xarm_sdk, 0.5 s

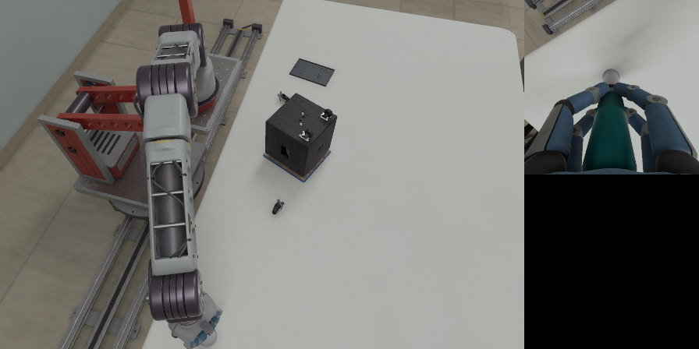R 596 -685 127, 1 1 -100, 39 92 1, 5, tips 20 -10 145, 18 10 145, -18 10 145, -18 -11 145. Base. Camera 773 -812 1001, -15 52 -84, 96 28 0
arm.set_servo_cartesian([596.3, -684.6, 127.2, 179.5, 0.3, 156.8])
arm.set_gripper_position(32)
arm.move_thumb(19.8, -10.4, 144.9)
arm.move_index(18.4, 10.4, 145.4)
arm.move_middle(-18.4, 9.9, 145.2)
arm.move_ring(-18.4, -11.0, 145.4)
base.move(0.0, 0.0, 0.0)

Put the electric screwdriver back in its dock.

arm.set_gripper_position(49)
arm.move_thumb(19.8, -11.5, 145.0)
arm.move_index(18.4, 11.5, 145.5)
arm.move_middle(-18.4, 11.0, 145.2)
arm.move_ring(-18.4, -12.1, 145.4)
base.move(0.0, 0.2, 0.0)
